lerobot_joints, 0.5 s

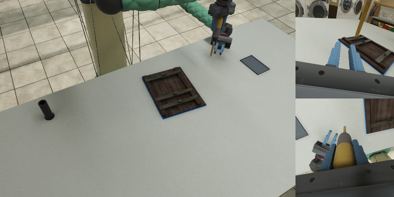R joints 80 -2 -91 83 -101 88 -88, 695 311 305, 1 0 -100, -13 -99 0, 35. L joints -8 28 5 98 115 -51 93, 681 374 125, 65 -76 -4, -76 -65 0, 19. Torso joints 847. Base. Camera 1433 -460 966, -58 30 -76, 47 88 -1
{"right_j1.pos": 80.0, "right_j2.pos": -1.8, "right_j3.pos": -90.8, "right_j4.pos": 82.8, "right_j5.pos": -100.6, "right_j6.pos": 87.9, "right_j7.pos": -87.7, "right_grip.pos": 32, "left_j1.pos": -8.2, "left_j2.pos": 28.3, "left_j3.pos": 5.3, "left_j4.pos": 98.0, "left_j5.pos": 114.7, "left_j6.pos": -50.7, "left_j7.pos": 93.1, "left_grip.pos": 18, "t1.pos": 846.7, "forward.pos": 0.0, "left.pos": 0.0, "turn_left.pos": 0.0}

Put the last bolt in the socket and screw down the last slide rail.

{"right_j1.pos": 79.1, "right_j2.pos": 10.4, "right_j3.pos": -90.8, "right_j4.pos": 97.8, "right_j5.pos": -101.5, "right_j6.pos": 88.6, "right_j7.pos": -84.8, "right_grip.pos": 23, "left_j1.pos": -7.3, "left_j2.pos": 45.2, "left_j3.pos": 1.2, "left_j4.pos": 107.0, "left_j5.pos": 84.9, "left_j6.pos": -53.6, "left_j7.pos": 129.4, "left_grip.pos": 34, "t1.pos": 845.9, "forward.pos": 0.0, "left.pos": -0.1, "turn_left.pos": 0.0}
